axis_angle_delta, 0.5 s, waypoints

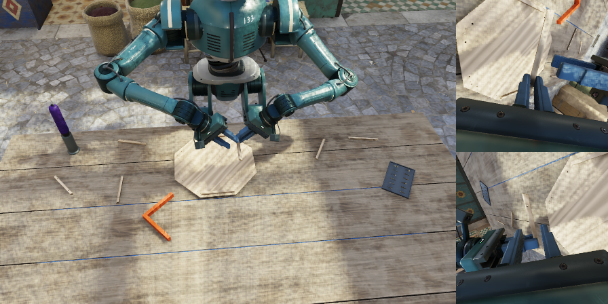R 457 -30 175, 1 71 -71, 0 -71 -71, 30. L 421 3 153, -1 -71 -70, 1 -70 71, 9. Base. Camera 1293 -118 1064, -66 6 -75, 9 100 0

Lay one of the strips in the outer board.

right position: 0.1 0.6 -0.8; gripper: 2.0
left position: 0.0 0.0 0.0; gripper: 0.0
base: 0.0 0.0 0.0
